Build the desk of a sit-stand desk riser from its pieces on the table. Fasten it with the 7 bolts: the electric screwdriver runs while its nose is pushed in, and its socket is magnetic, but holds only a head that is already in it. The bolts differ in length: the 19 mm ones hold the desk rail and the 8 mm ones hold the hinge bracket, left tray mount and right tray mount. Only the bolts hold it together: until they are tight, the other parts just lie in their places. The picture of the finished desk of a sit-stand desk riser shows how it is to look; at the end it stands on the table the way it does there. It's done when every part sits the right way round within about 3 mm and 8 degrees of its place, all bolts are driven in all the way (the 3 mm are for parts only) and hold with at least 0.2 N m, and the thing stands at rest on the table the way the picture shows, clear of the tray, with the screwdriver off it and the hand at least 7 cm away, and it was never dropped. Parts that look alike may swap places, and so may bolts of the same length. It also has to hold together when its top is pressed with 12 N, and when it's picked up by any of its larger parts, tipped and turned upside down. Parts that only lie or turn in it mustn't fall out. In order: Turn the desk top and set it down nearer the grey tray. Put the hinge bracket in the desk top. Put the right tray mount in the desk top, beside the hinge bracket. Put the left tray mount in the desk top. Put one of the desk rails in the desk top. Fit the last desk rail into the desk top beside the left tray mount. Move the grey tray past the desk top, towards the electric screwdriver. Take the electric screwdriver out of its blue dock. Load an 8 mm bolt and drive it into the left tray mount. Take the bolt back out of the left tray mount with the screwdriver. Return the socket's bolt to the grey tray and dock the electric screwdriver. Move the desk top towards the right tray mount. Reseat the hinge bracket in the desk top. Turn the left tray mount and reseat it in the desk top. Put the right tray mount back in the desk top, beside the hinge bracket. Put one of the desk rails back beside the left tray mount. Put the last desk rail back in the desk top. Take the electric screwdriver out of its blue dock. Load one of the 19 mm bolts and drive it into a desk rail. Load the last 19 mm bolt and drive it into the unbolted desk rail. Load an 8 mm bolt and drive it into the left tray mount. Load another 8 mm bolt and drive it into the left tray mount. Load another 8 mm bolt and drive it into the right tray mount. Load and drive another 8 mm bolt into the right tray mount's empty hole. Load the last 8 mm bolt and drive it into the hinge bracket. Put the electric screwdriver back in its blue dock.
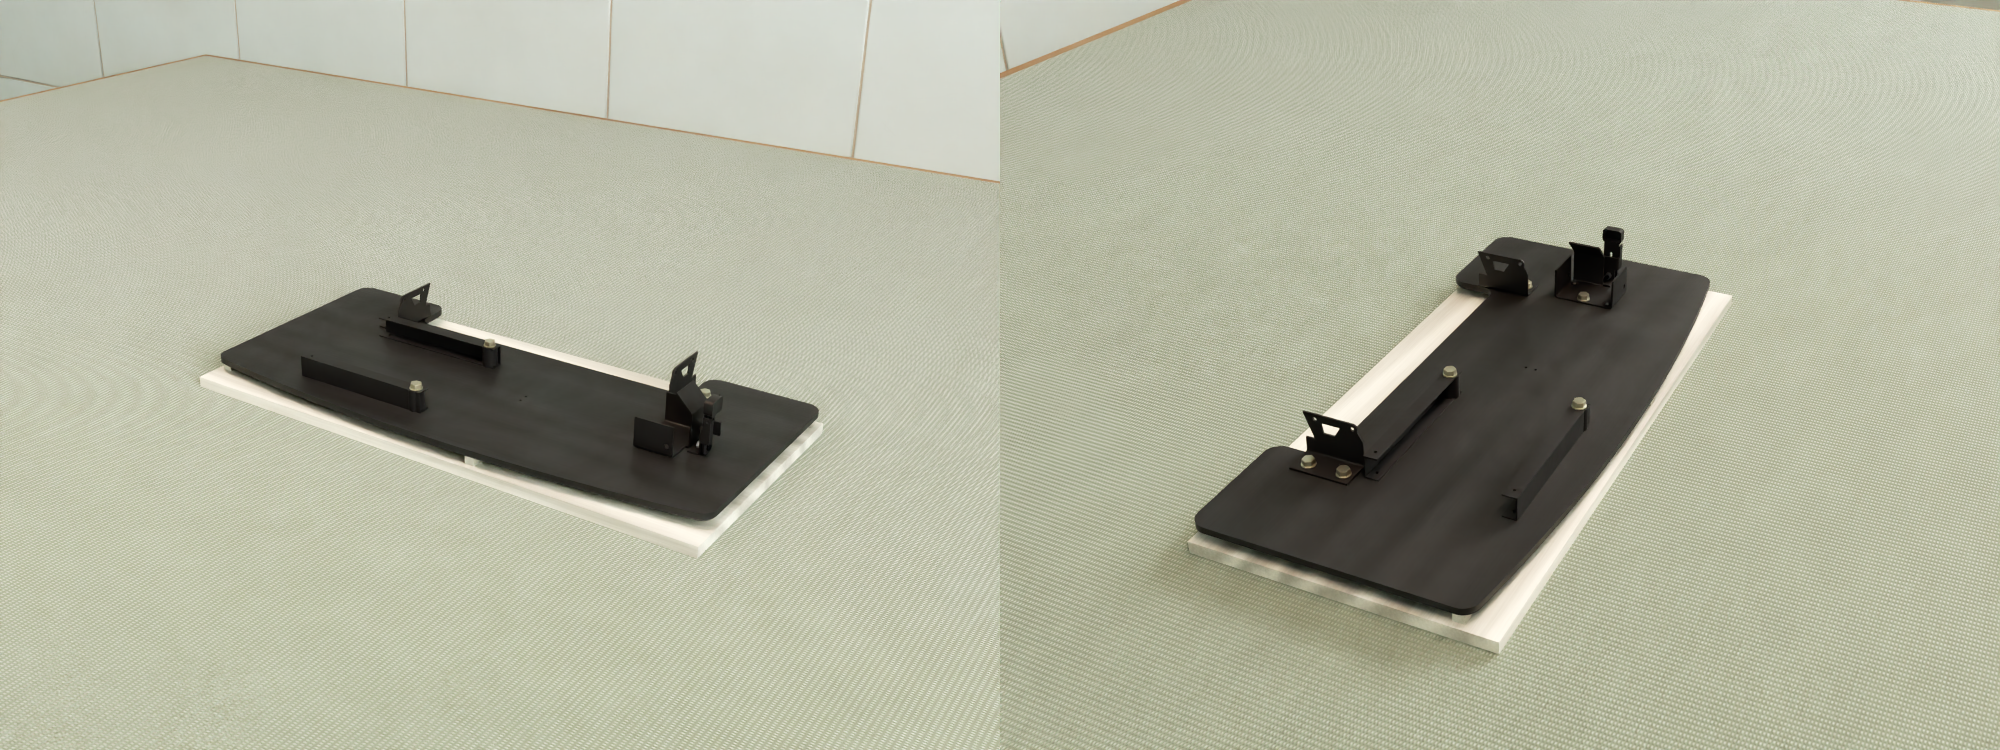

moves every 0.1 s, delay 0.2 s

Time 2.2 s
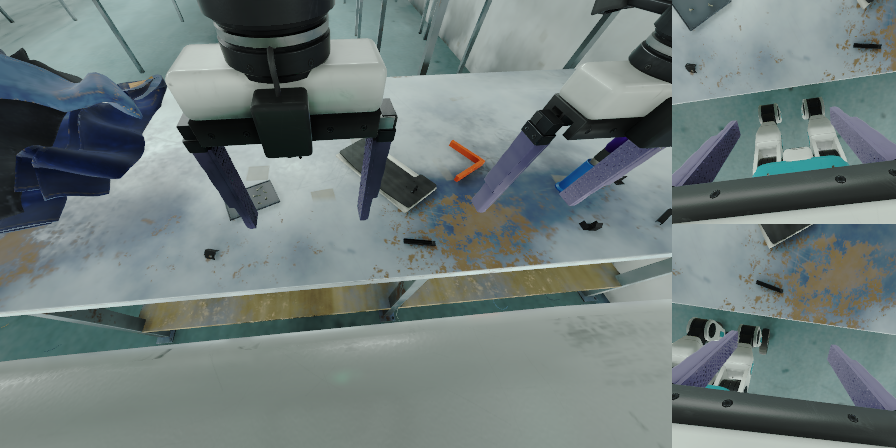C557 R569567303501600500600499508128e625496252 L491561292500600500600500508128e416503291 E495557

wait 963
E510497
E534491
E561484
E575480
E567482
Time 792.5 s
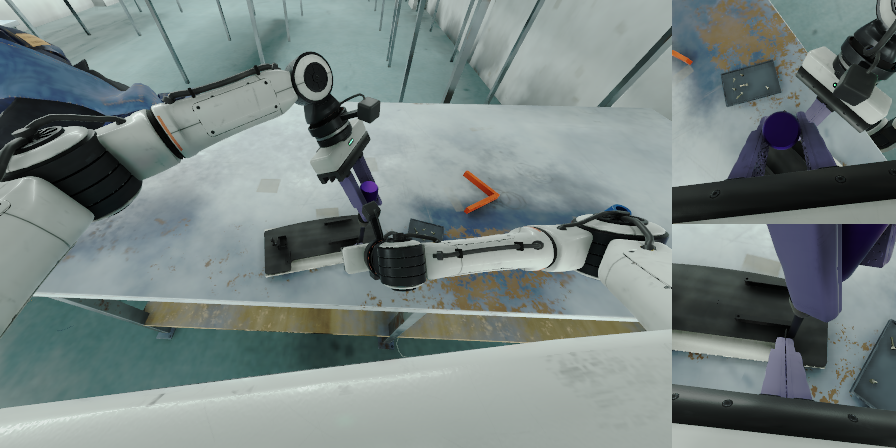C554 R515628324489582557598500518000e597571292 L520595327545586477456500410037e429543299 E494554

hold
hold
hold
hold
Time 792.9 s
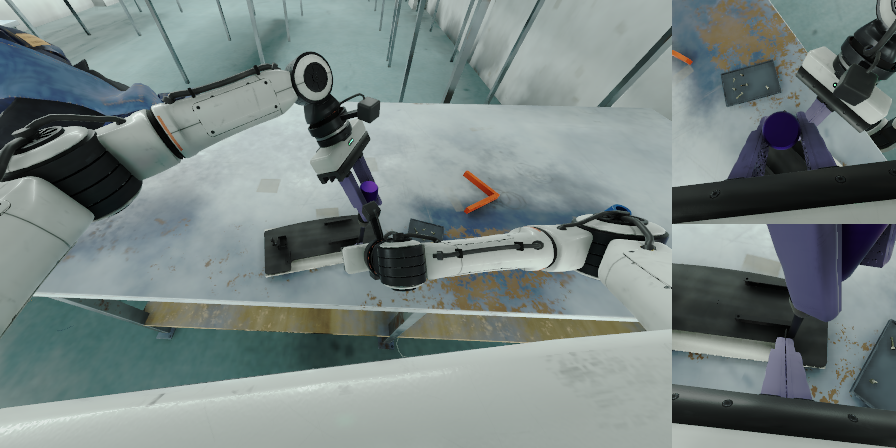C554 R515628324489582557598500518000e597571292 L519595328546586477456500410037e429543299 E494554

hold
hold
hold
Le532580484
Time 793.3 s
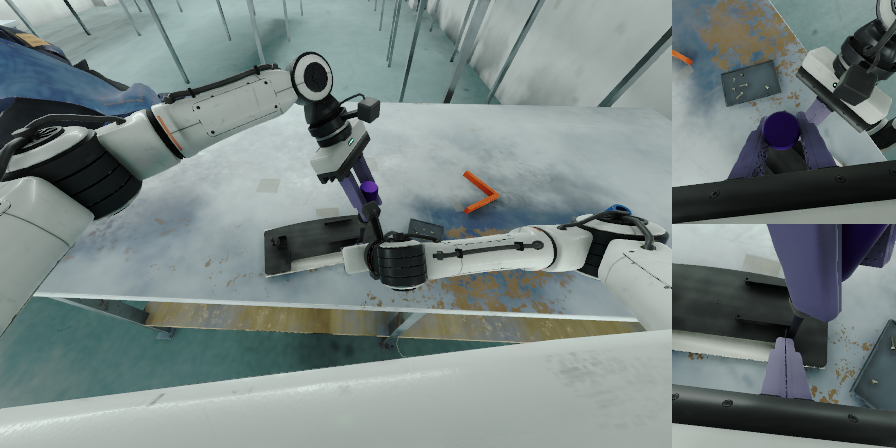C554 R515628324489582557598500518000e597571292 L519595328545586477456500410037e429543299 E494554

hold
L497506503
hold
hold
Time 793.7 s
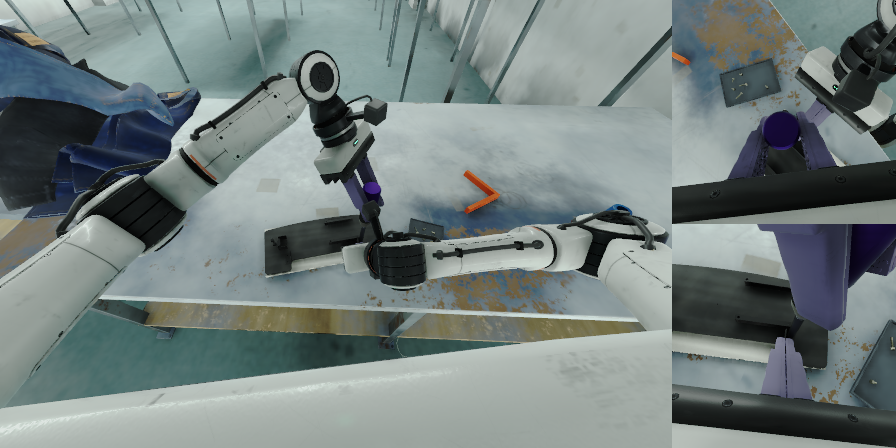C554 R515628324490582557598500518000e597571291 L520596327543588478454501411037e436558296 E494554

hold
R499500500
hold
R500500502
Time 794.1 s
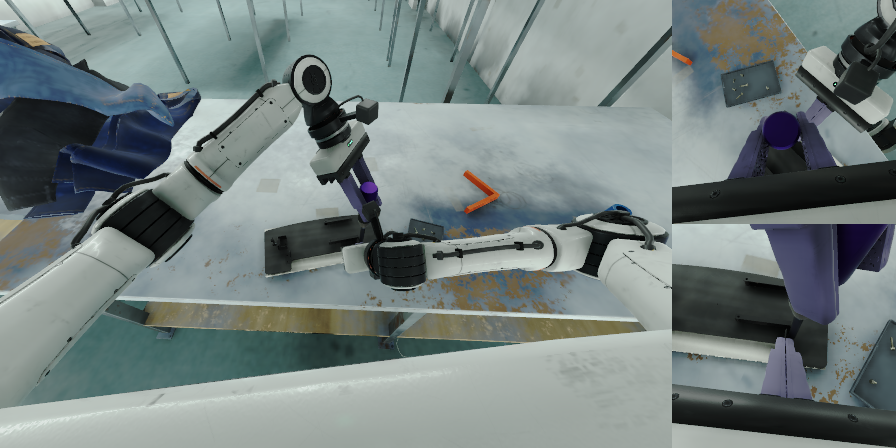C554 R515628325489582557598500518000e597571292 L519596328546586477456499410037e437563295 E494554

hold
R499499502
hold
hold
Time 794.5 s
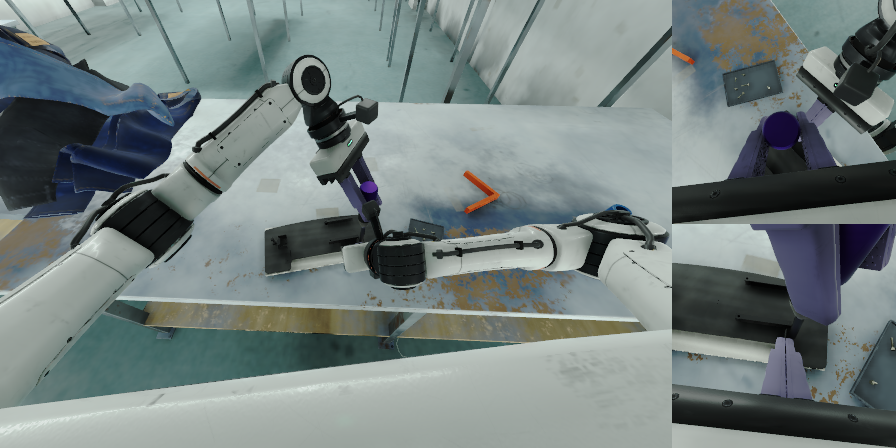C554 R515628325490582557598500518000e597571292 L520596328547585477456500410037e437563295 E494554

R499499501 L500506499
R499499500e500497502 L498505499
R500499499 L498505500
R501499499
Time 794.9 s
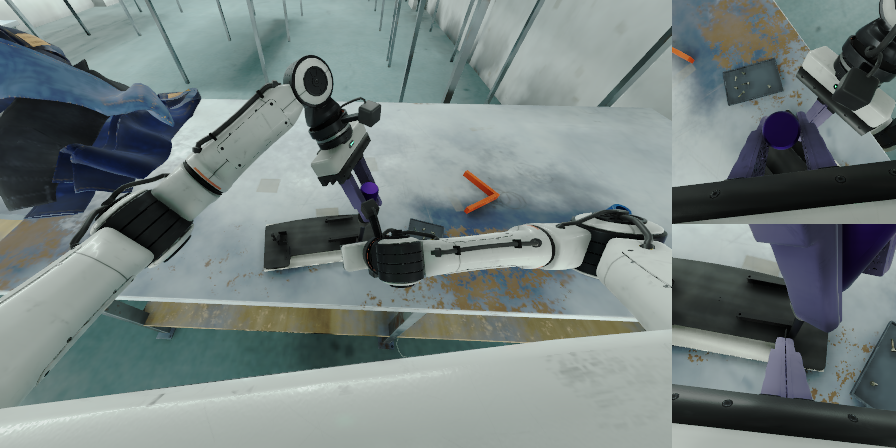C554 R515628325489582557598500518000e597571292 L520596328546587480456502410037e436563295 E494554

hold
R501499500
R501499500
hold
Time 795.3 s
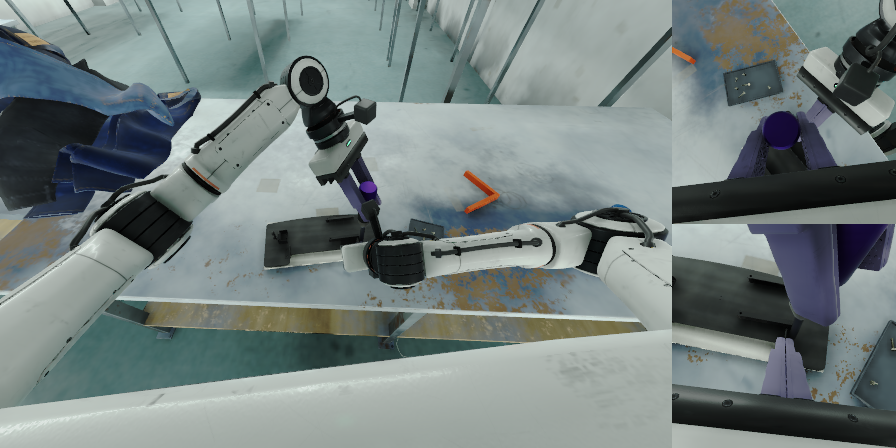C554 R515628325490582557598500518000e597571292 L519596328548585478457500410037e436563294 E494554

hold
R499499501
hold
R499499500
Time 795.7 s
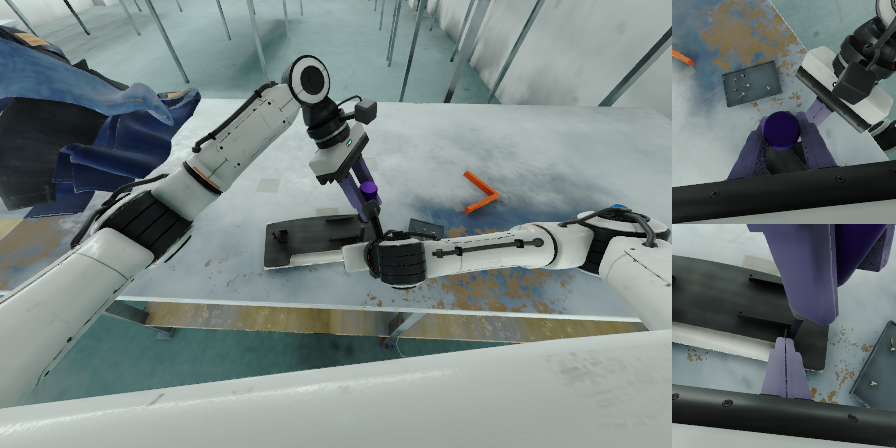C554 R515628325489582557598500518000e597570292 L520596328547585477456501410037e437563295 E494554

hold
hold
hold
hold
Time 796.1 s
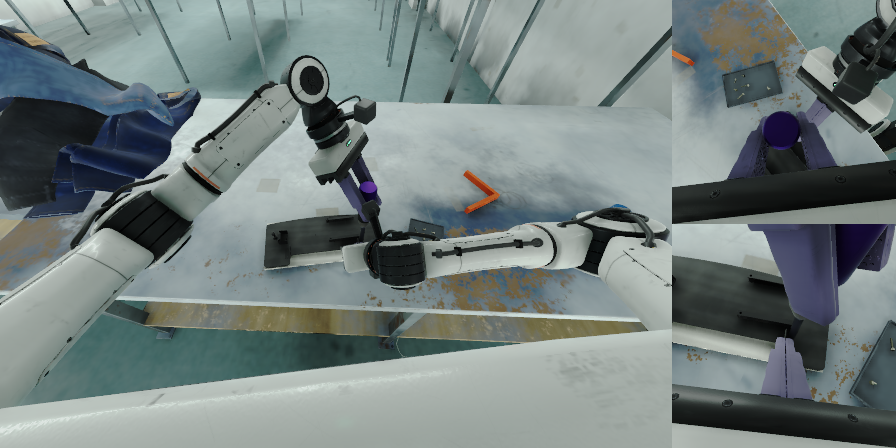C554 R515628325490582557598500518000e597571292 L519596328547585477456500410037e436563294 E494554

hold
hold
hold
L499507500
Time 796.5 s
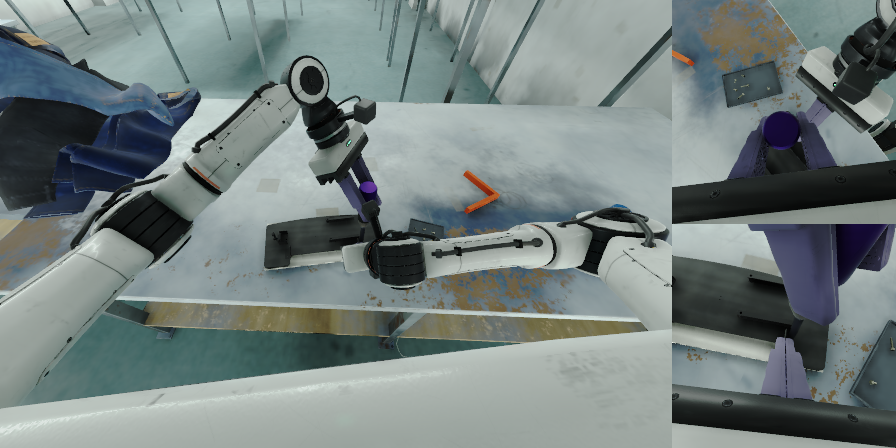C554 R515628325490582557598500518000e597571292 L519596328547585477456500410037e436563294 E494554

L499508500
L499508500
L499508500
hold
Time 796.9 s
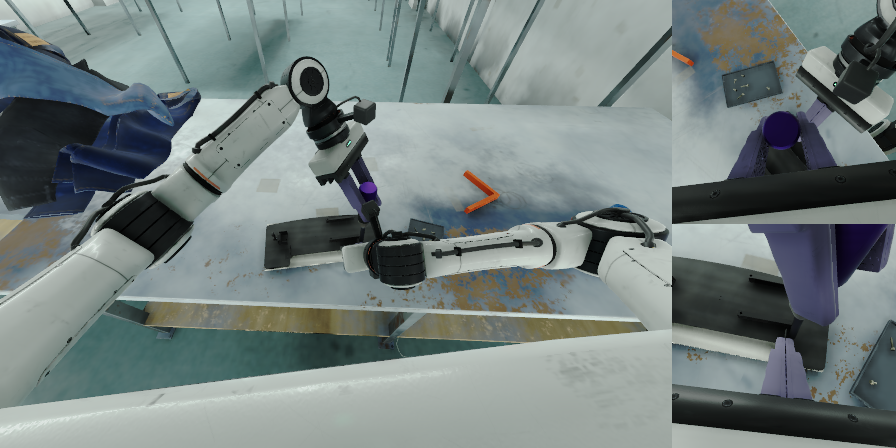C554 R515628325490582557598500518000e597571292 L519596328547585477456500410037e436563294 E494554

hold
L499509500
hold
hold
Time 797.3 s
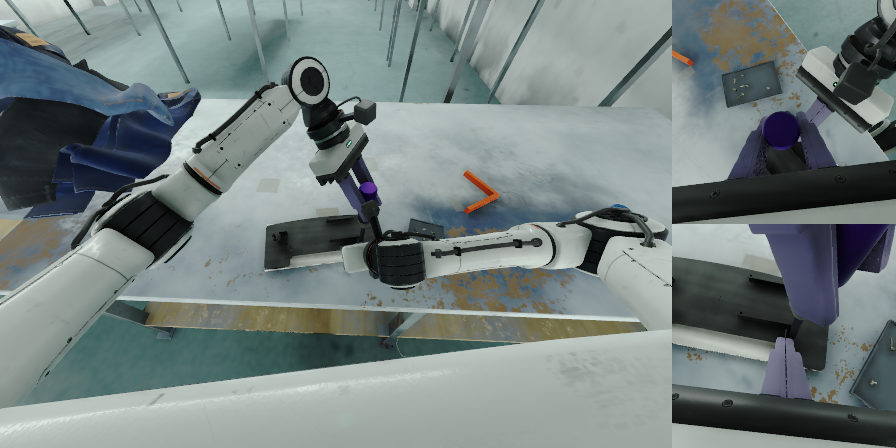C554 R515628325490582557598500518000e597571292 L519596328547585477456500410037e437563295 E494554

hold
hold
hold
hold
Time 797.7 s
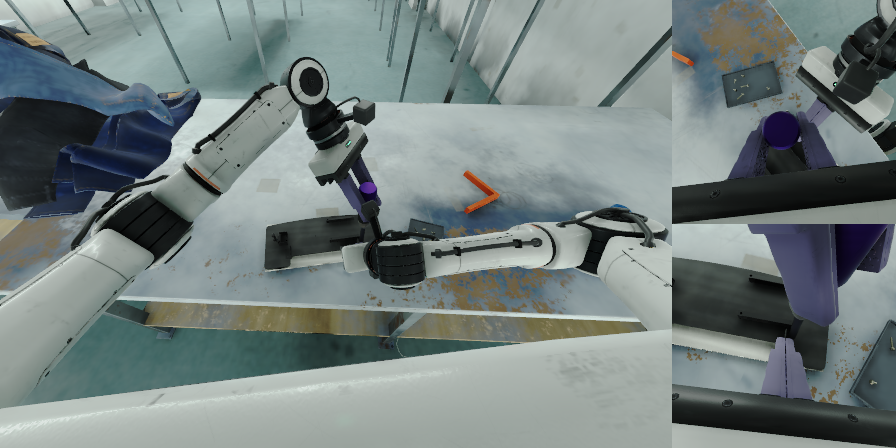C554 R515628325490582557598499518000e597571292 L519596328548585477456500410037e436564295 E494554

L499510500
hold
hold
hold
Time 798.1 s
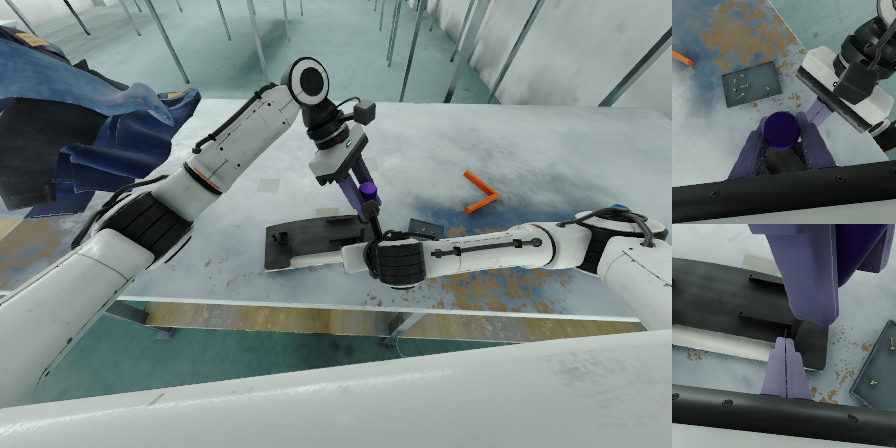C554 R515628325490582557598499518000e597571292 L519596328548585477455500410037e437563295 E494554

L499509500
hold
hold
hold
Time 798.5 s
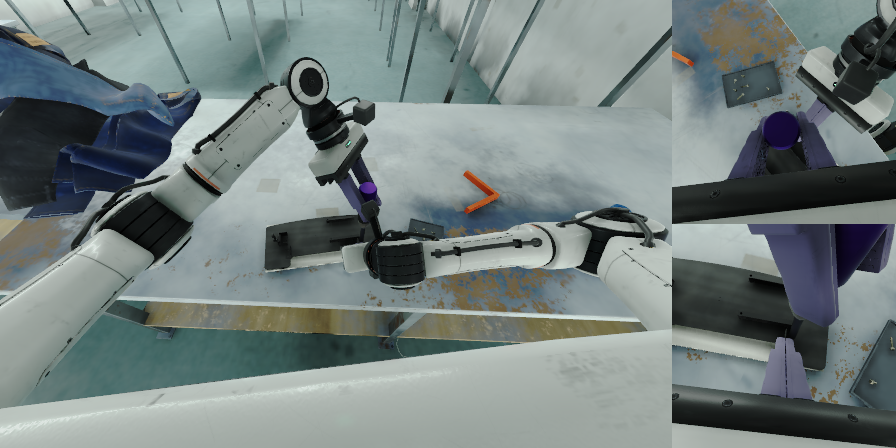C554 R515628325490582557598499518000e597571292 L520596328548585477456501410037e436564294 E494554

hold
hold
hold
hold
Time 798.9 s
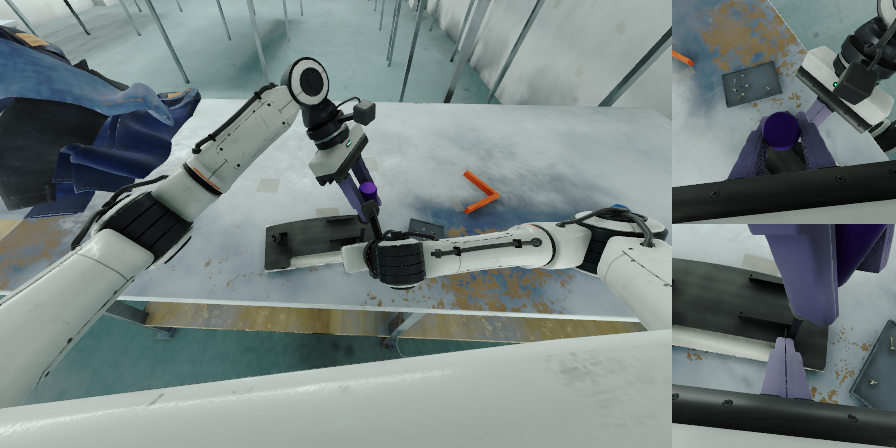C554 R515628325490582557598499518000e597571292 L519596328548585477456500410037e436564294 E494554

hold
L499509500
hold
hold
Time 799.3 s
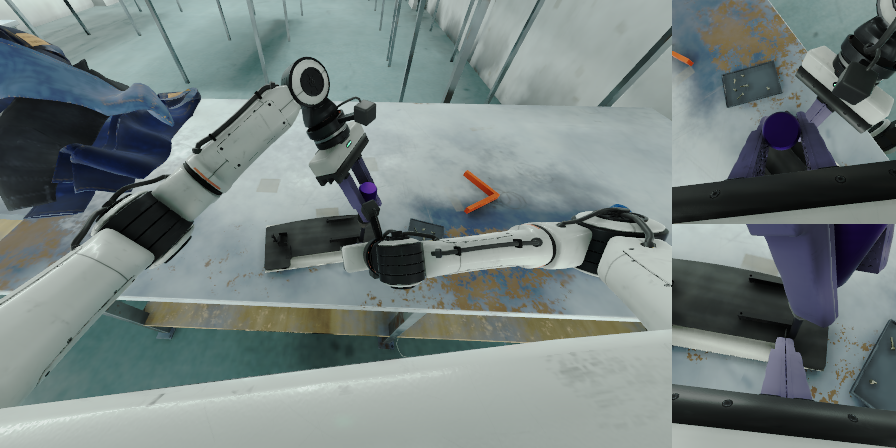C554 R515628325490582556598500518000e597571292 L519596328547585477455500410037e436563295 E494554

hold
hold
hold
hold
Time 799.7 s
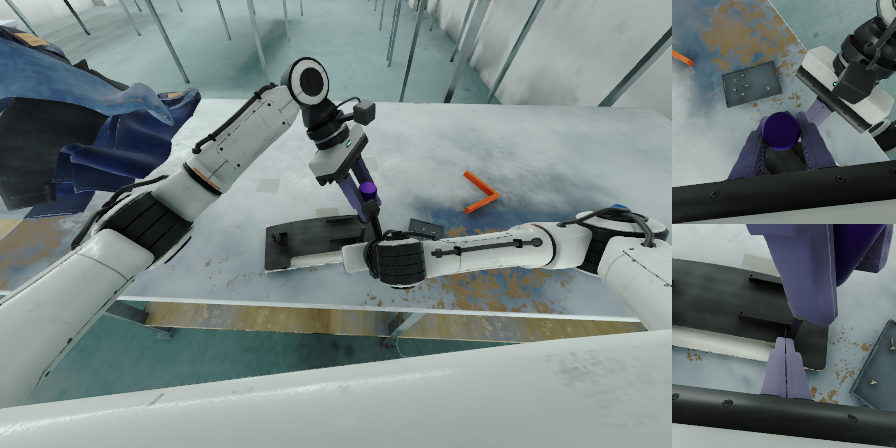C554 R515628325490582556598500518000e597571292 L519596328548585477456500410037e436564294 E494554

hold
hold
hold
Le516518493
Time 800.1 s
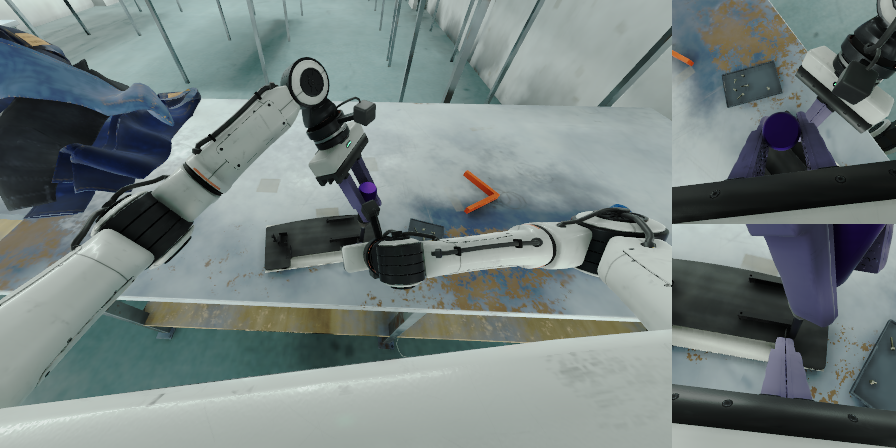C554 R515628325490582557598500518000e597571292 L520596328548585477456500410037e436564294 E494554

hold
hold
hold
L499507500
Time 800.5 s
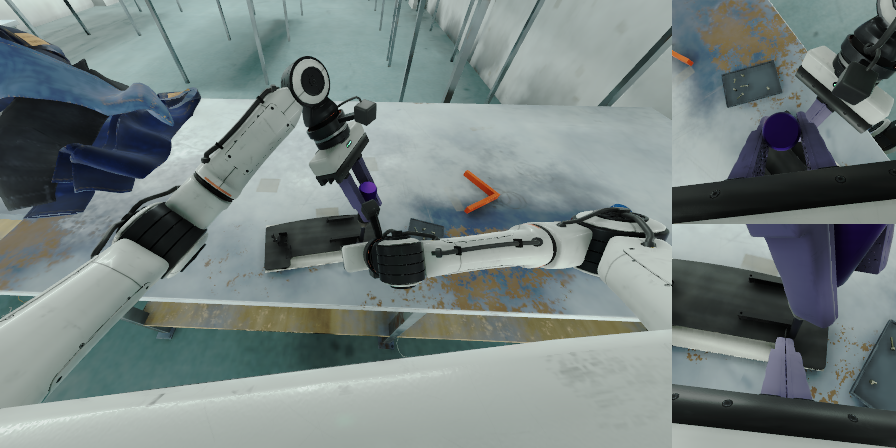C554 R515628325490582556598500518000e597571292 L519596328547585477455500410037e440567293 E494554

L499505500
L499504500
L499502500
hold
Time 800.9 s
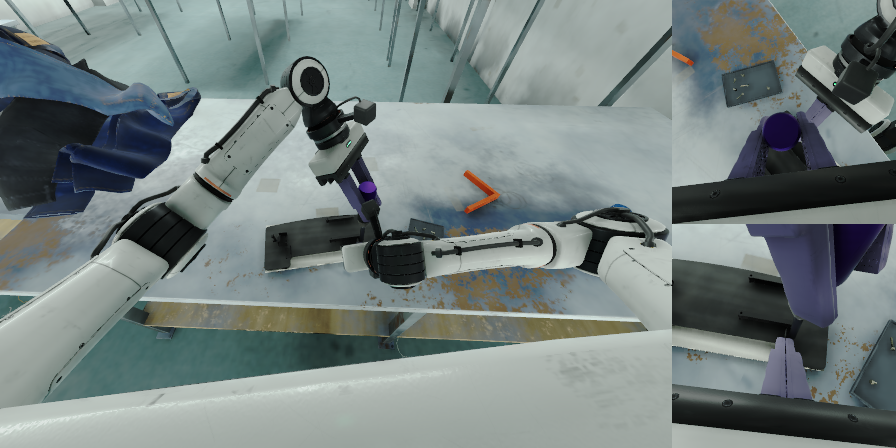C554 R515628325490582556598500518000e597571292 L519596328547585477455500410037e440567293 E494554

hold
L499505500
R500499500 L499507499
L499508499
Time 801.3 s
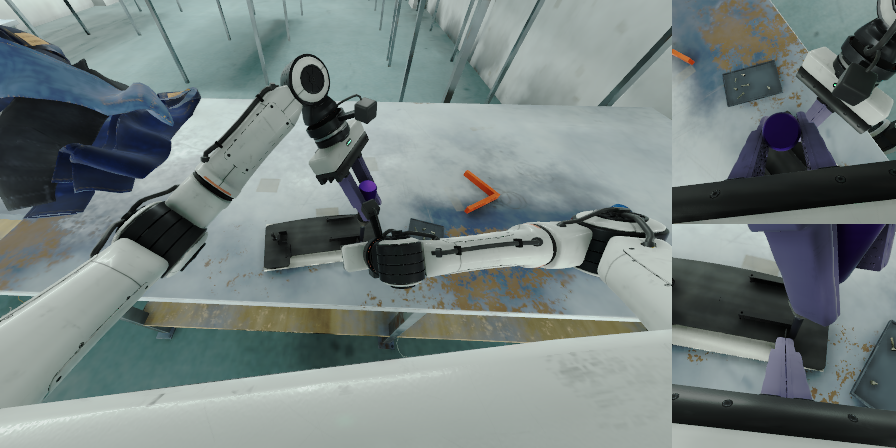C554 R515628325490582557598500518000e597570292 L519596328547585477456500410037e440567293 E494554

L499509499
hold
hold
hold
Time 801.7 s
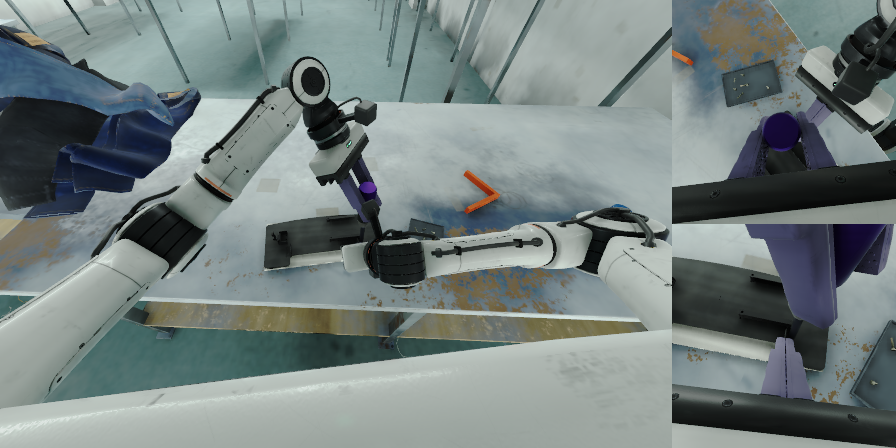C554 R515628325490582557598500518000e597571292 L519596328547585477456501410037e440567293 E494554

hold
hold
L499509499
hold
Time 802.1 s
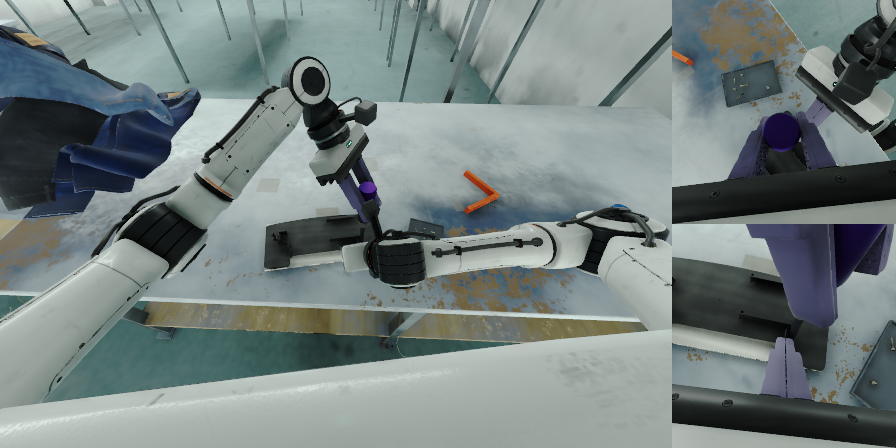C554 R515628325490582556598500518000e597571292 L519596328547585477455501411036e440567293 E494554

L499509500
hold
hold
L499508500
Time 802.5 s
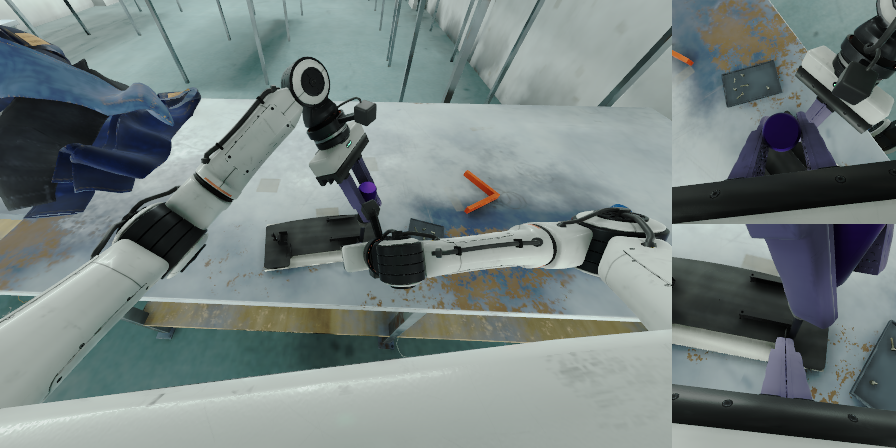C554 R515628325490582557598500518000e597571292 L520596328547585477455501410037e440567293 E494554

L499506500
L499503500
L499501500
L499499500
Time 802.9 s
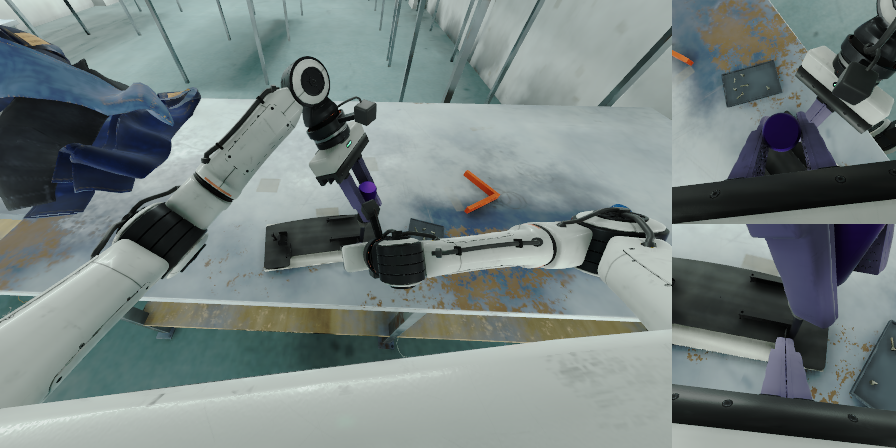C554 R515628325490582556598500518000e597570292 L519596328547585477455500410037e440567293 E494554

L500496499
L499494499
L499489499
L500486499e499486505
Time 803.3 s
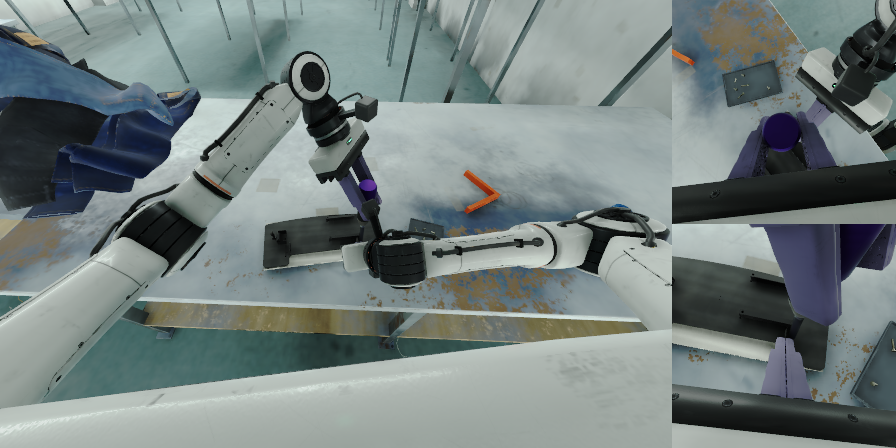C554 R515627325489581557598501518000e597570292 L519595327546586478456500410037e440567293 E494554

L501484499
L500483499e499485506
L500483499
R504510497 L500482500
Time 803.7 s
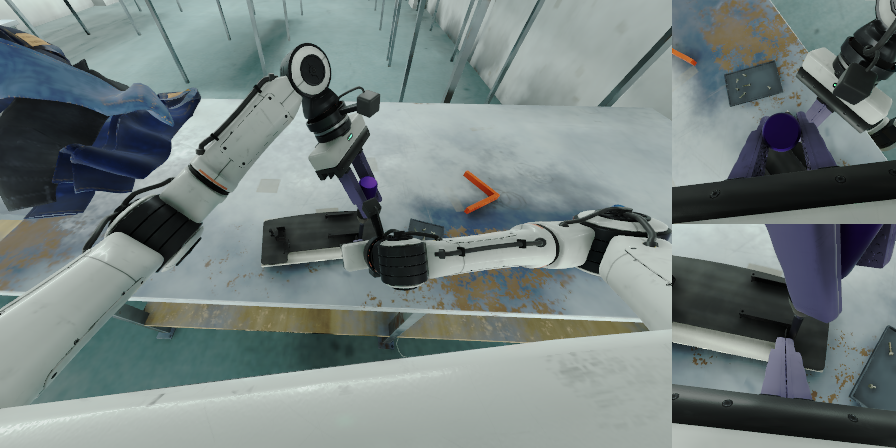C554 R514625325488580559598501519000e597570292 L519593328546586479456501410037e439565294 E494554

R504513497 L501483499
R504514496
hold
hold
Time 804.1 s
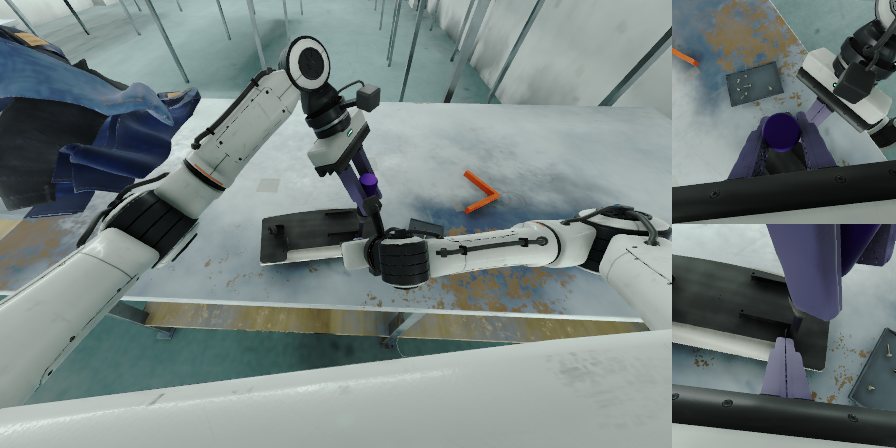C554 R514624326488579560598501519000e597570292 L519591328546586479456502410037e439563294 E494554

hold
hold
R504517496
hold
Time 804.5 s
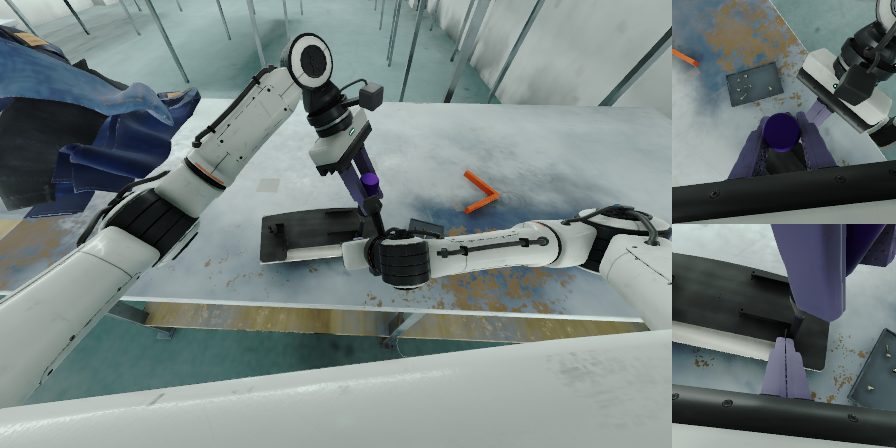C554 R514623326488579560598501519000e597570292 L519591328545587479456502410037e439563295 E494554

hold
R504516495
R504517496
R503516496
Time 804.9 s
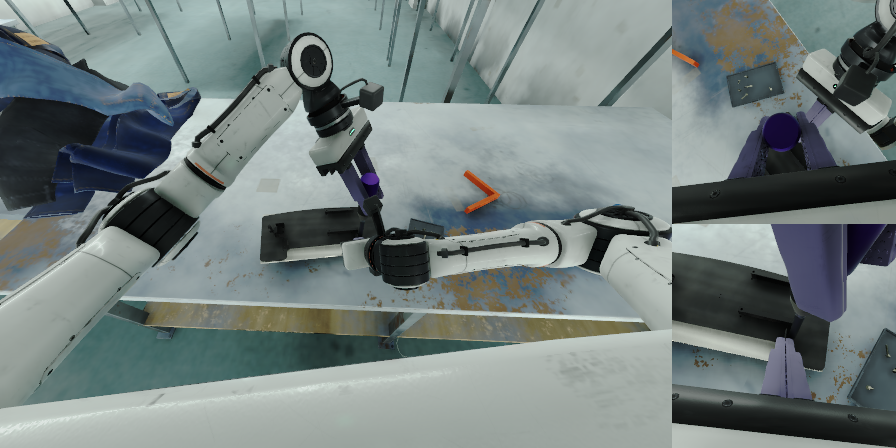C554 R514624326488579560598501519000e597570292 L520590328545587480456502410037e439563295 E494554

hold
hold
hold
R503517495
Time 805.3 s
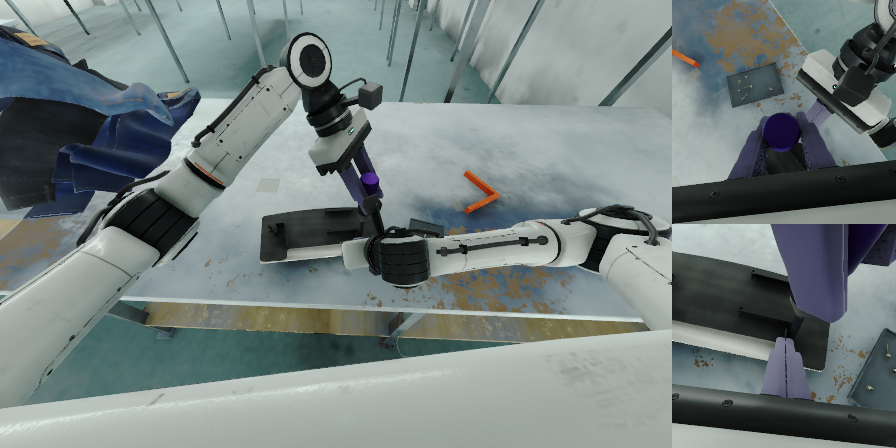C554 R514623326488580559598501518000e597570292 L520590328546587479456502410037e439563295 E494554

R504517496
hold
hold
R503516495
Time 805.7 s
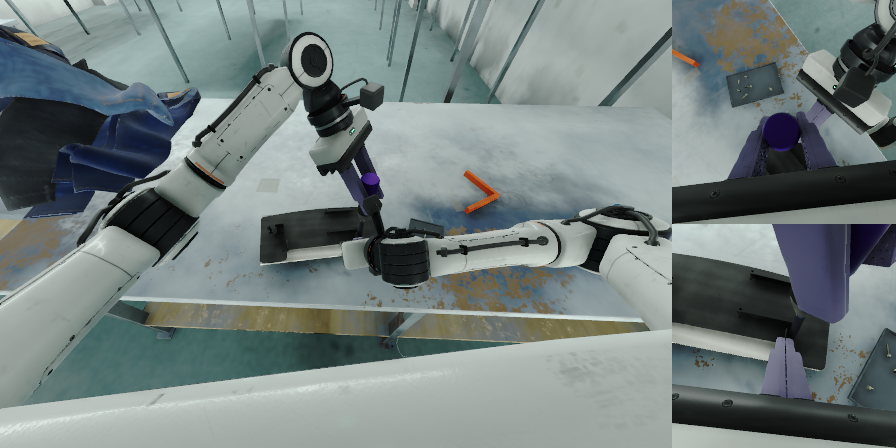C554 R514624326488579559598501519000e597570292 L520590327545587479456502410037e439562295 E494554

hold
hold
hold
hold
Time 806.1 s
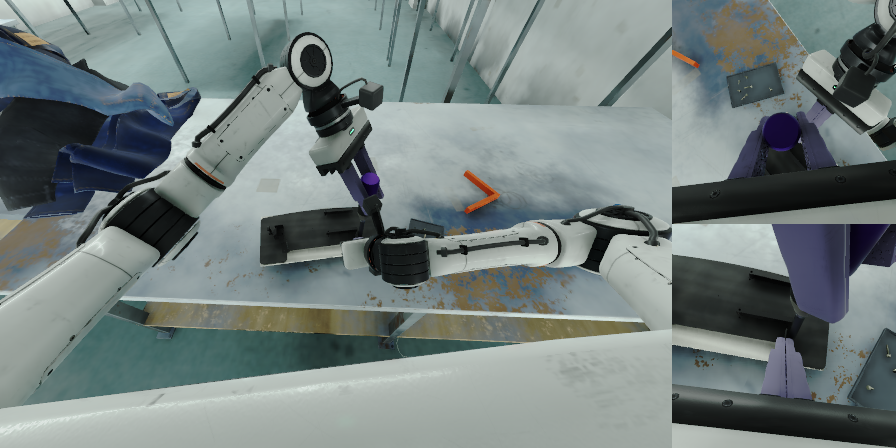C554 R514624326488579559598501519000e597570292 L520590327546587479456502410037e439563295 E494554

hold
hold
hold
hold
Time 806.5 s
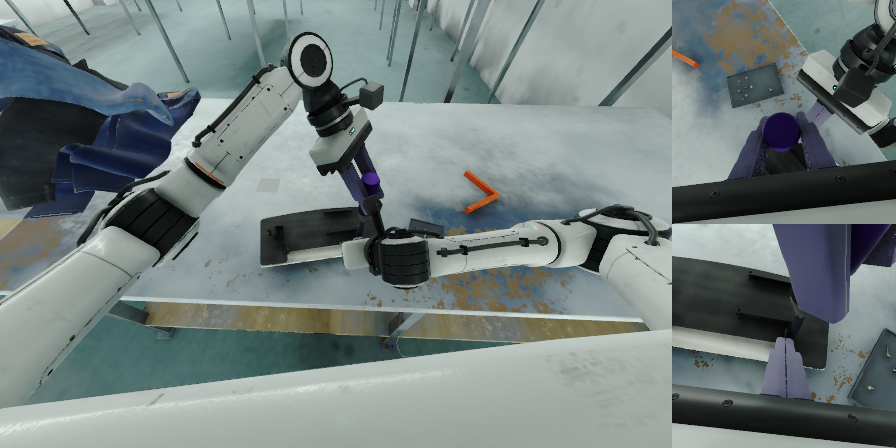C554 R514624326488579560598501518000e597570292 L520590327546586479455502410037e439562295 E494554

hold
R504516495
hold
hold
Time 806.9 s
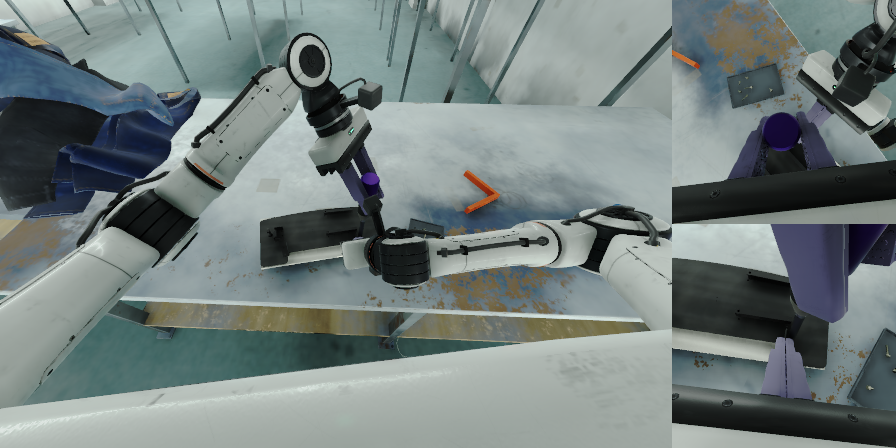C554 R514624326488579560598501518000e597570292 L520590328546586479456502410037e439563295 E494554

hold
R504516496
hold
hold
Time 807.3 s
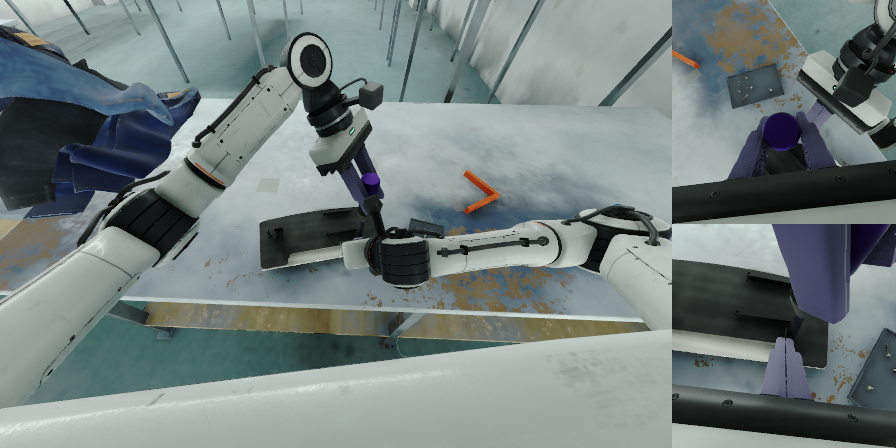C554 R514623326488579560598501518000e597570292 L520590327546586479455502411037e439563295 E494554

hold
hold
hold
hold
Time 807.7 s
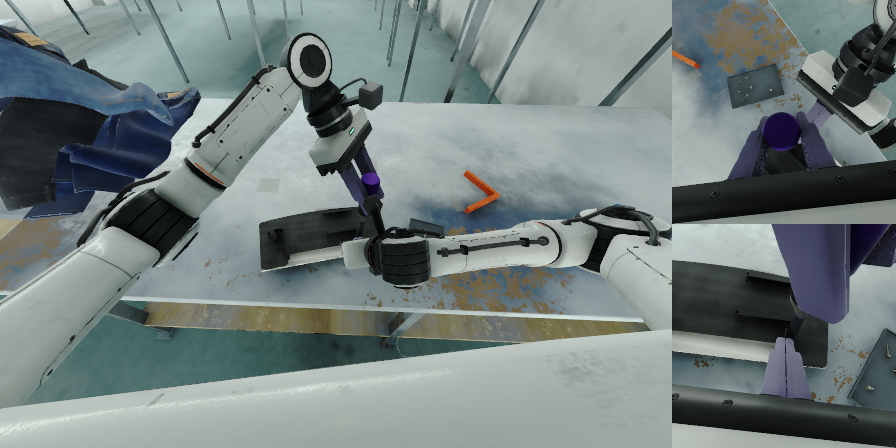C554 R514624326488579560598501519000e597570292 L520590327546586479455502410037e439563295 E494554

hold
hold
hold
hold
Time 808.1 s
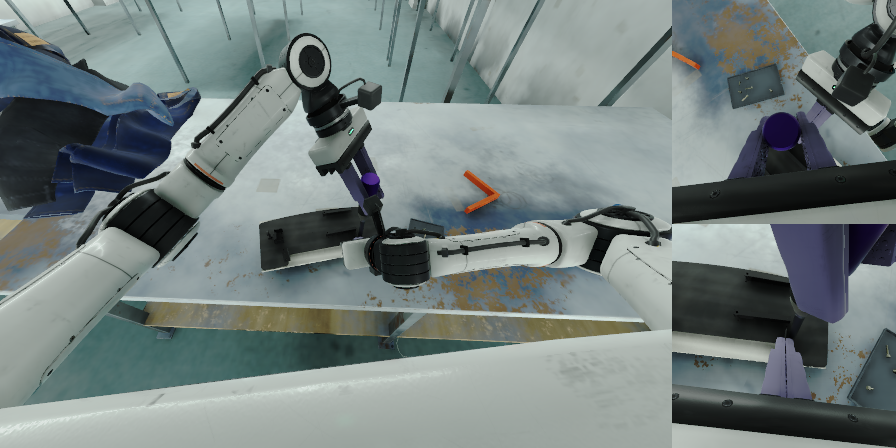C554 R514624326487579560598502519000e597570292 L520590327546586479456502410037e439563294 E494554

hold
hold
hold
hold
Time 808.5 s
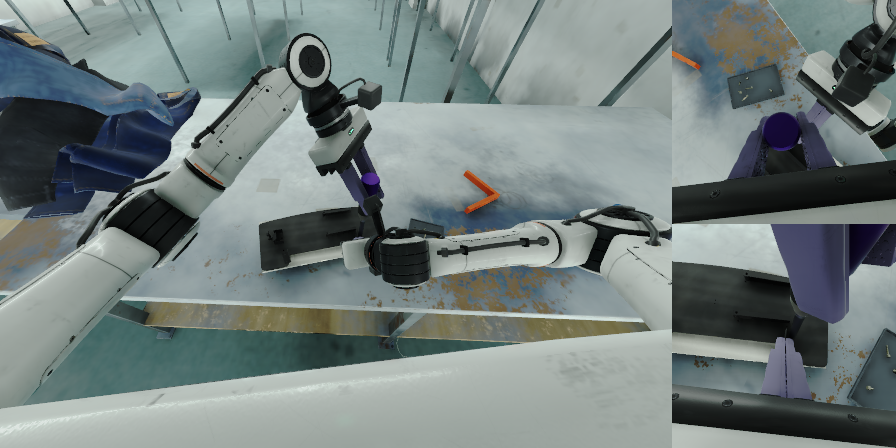C554 R514624326487579560598502519000e597570292 L520590327546586479455502410037e439563294 E494554

hold
hold
hold
hold
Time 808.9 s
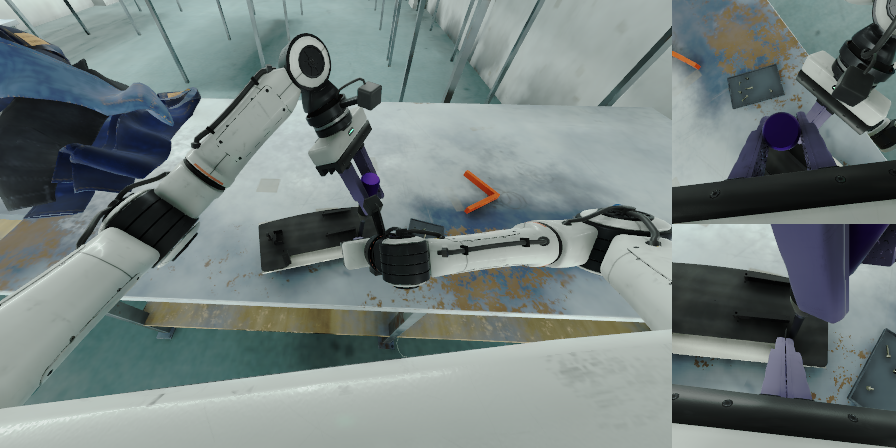C554 R514624326487579560598502519000e598570292 L520590327547586479456502410037e439563294 E494554

hold
hold
hold
hold
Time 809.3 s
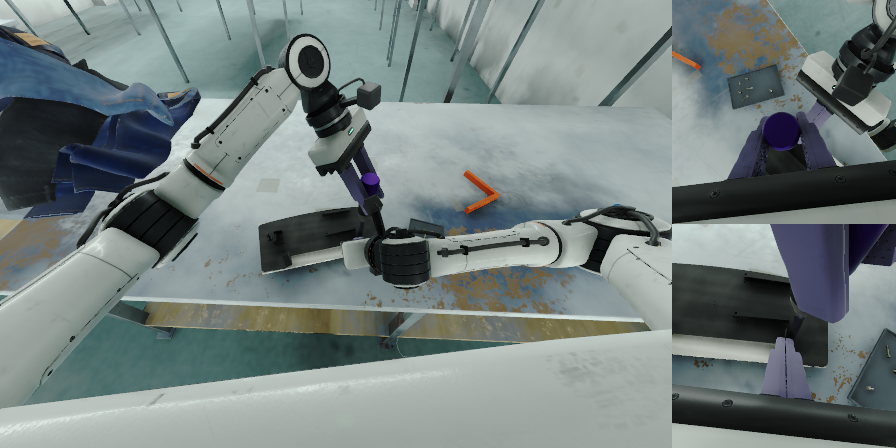C554 R514624326487579560598502519000e597570292 L520590327547586479456502410037e439563294 E494554

hold
R504516495
hold
hold
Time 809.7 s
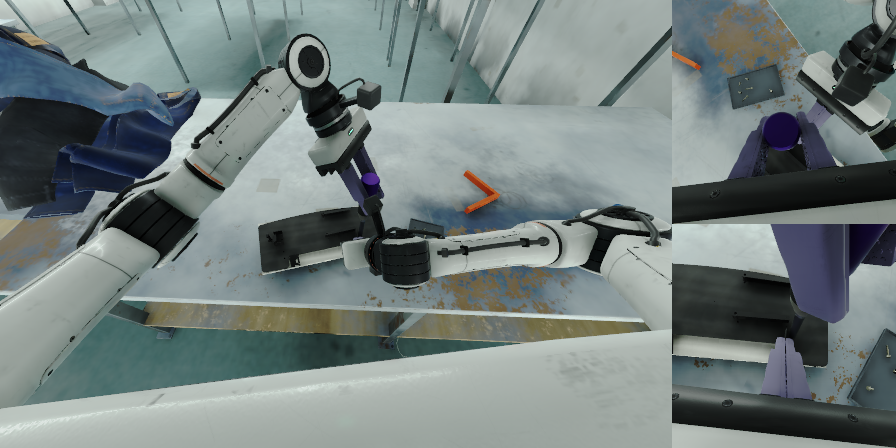C554 R514624326487579560598502519000e598570292 L520590327547586479456502410037e439563294 E494554

hold
R504517495
hold
hold
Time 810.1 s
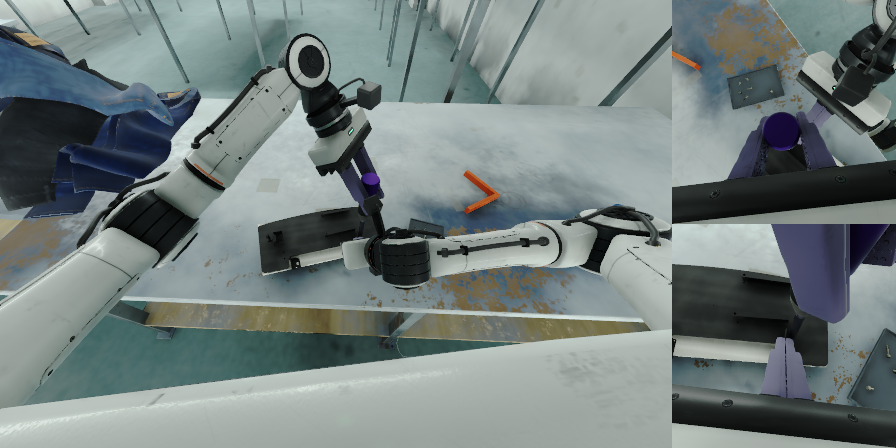C554 R514624326487579560598502519000e597570292 L520590327547586479455502410037e439563294 E494554

hold
hold
hold
L498490500498500502500
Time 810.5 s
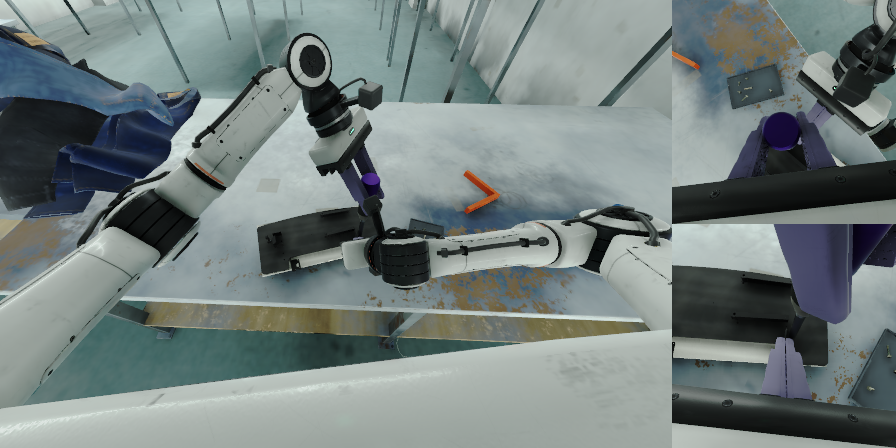C554 R514624326487579560598502519000e597570292 L520590327546586479455502410037e439563295 E494554

hold
hold
R504515495
R504516496
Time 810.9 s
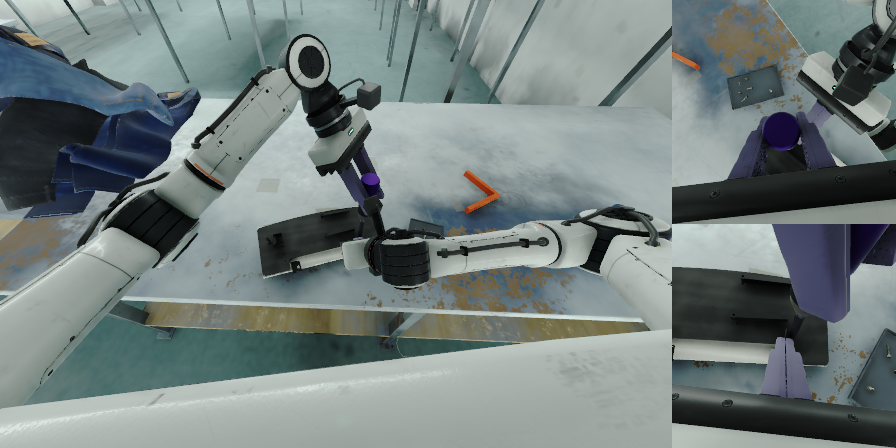C554 R514624326487579560598502519000e597570292 L520590327547586479455502411037e439563294 E494554

hold
R504516495
R505516495 L498489500
hold
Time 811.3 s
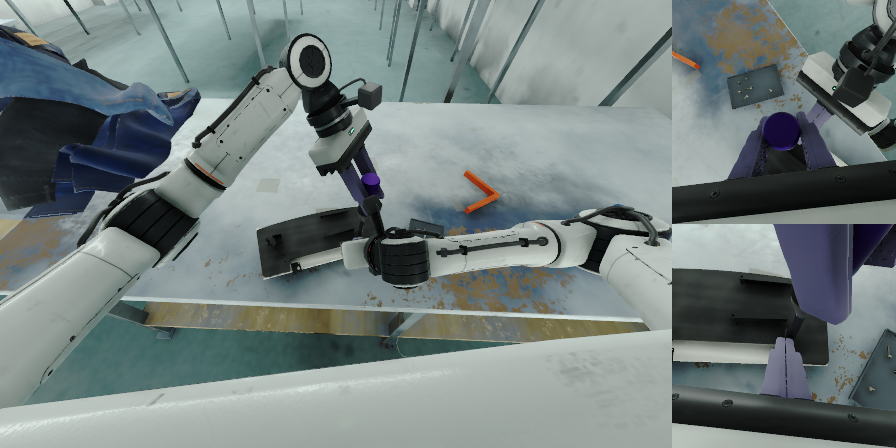C554 R514624326487579560598502519000e597570292 L520590327547586479455502411037e439563294 E494554

hold
hold
R505516495
R504516495
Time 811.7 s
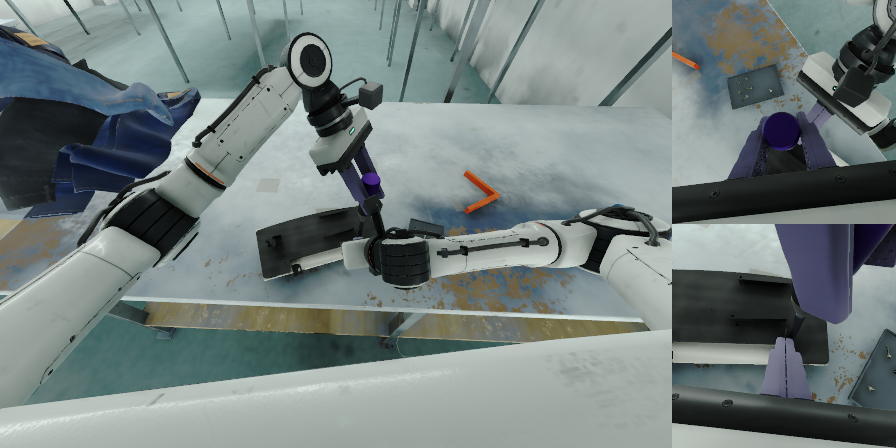C554 R514624326487579560598502519000e597570292 L520590327546586479455502411037e439563295 E494554

hold
R504517495
hold
hold
